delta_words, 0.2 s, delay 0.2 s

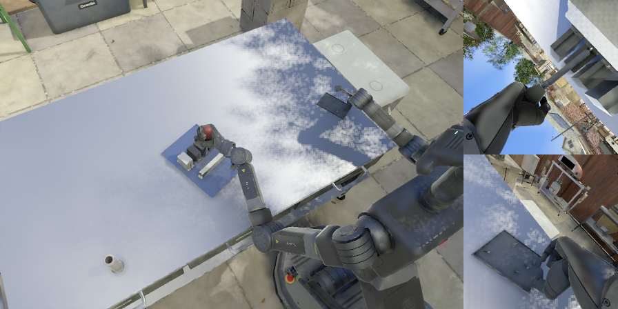R 605 1200 967, -5 100 8, 53 -4 85, 6, tips 18 32 107, 18 62 108, 7 43 74, -10 40 66, -22 39 60. L -112 1082 698, -100 3 -1, 0 -8 -100, 0, tips 35 -63 103, 20 -36 71, 5 -35 70, -9 -30 65, -21 -29 64. Base. Camera 1244, 4 87 50, 100 -4 0

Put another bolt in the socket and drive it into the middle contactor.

R right 0 close 1t500500500i500499500m500500500r500500499l500500500 L left 1 up 1 near 1 tipaway 0t499497499i501493485m500489486r499488491l499488483 B500500500
